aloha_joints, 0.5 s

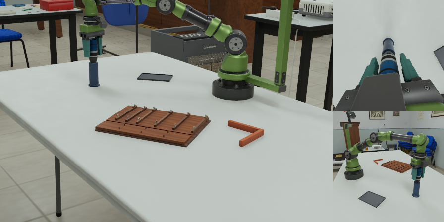R joints 42 58 -10 38 -24 103 -5, 417 -414 140, 0 0 -100, -97 -26 0, 54. Camera 1341 1396 598, -55 -76 -33, -81 58 2
[0.726, 1.009, -0.170, 0.656, -0.418, 1.794, -0.083, 0.58]

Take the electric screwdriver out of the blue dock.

[0.725, 1.008, -0.171, 0.655, -0.419, 1.796, -0.084, 0.00]
